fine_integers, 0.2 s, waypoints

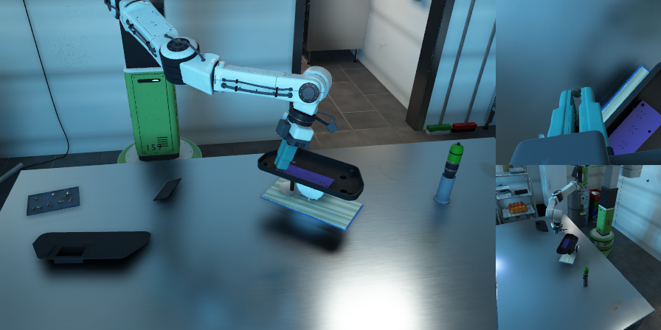R 783 387 209, 5 -32 -94, -99 -15 0, 8. Base. Camera 1740 166 844, -83 11 -55, 13 99 0
78349,38736,20867,22044,-18890,3735,832,0,0,0

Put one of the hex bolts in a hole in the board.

78054,40081,20804,22046,-18731,3828,552,-5,-19,2
